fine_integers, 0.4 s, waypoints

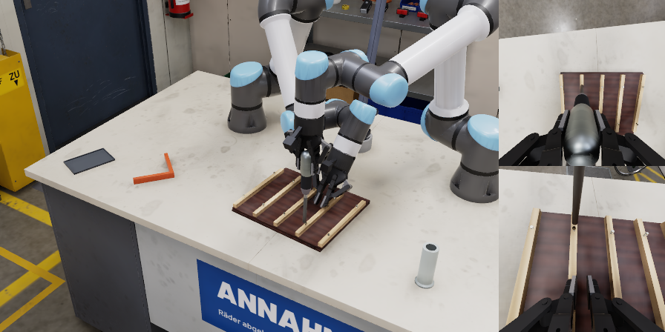R 412 66 52, 50 -17 -85, -10 -99 14, 14. L 522 67 232, 0 0 -100, -10 -100 0, 35. Camera 1658 630 1026, -71 -46 -54, -54 84 -2
41202,6620,5246,28771,-858,7873,1401,52181,6725,23175,31345,-1567,-35,3531

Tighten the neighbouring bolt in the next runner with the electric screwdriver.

41294,6587,5017,28742,-871,7874,1437,51483,6777,22520,31366,-1596,-36,2557
